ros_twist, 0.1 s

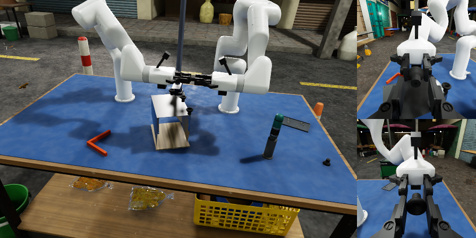R 402 89 316, 0 100 0, 100 0 0, 29. L 401 157 313, 0 -100 0, -100 0 0, 36. Camera 1356 196 705, -84 -11 -53, -15 99 4

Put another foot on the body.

right_twist: {linear: {x: -0.014, y: -0.074, z: -0.005}, angular: {x: -0.41, y: -0.01, z: 0.03}}
right_gripper: {position: 0.001}
left_twist: {linear: {x: 0.006, y: 0.155, z: 0.018}, angular: {x: 0.32, y: -0.02, z: 0.01}}
left_gripper: {position: 0.036}
